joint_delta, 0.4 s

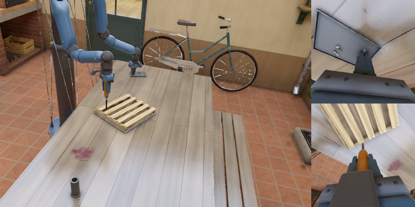R joints 10 10 98 0 -108 -72, 487 -291 237, 0 0 -100, 88 -48 0, 30. L joints 38 -1 71 -8 -72 114, 300 423 17, -12 7 -99, -52 -85 0, 2. Torso joints 845. Base. Camera 1273 -1474 1065, -30 79 -54, 90 42 12

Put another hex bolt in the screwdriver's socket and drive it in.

R468486498560531616471 L495476586513440478499 B500500500
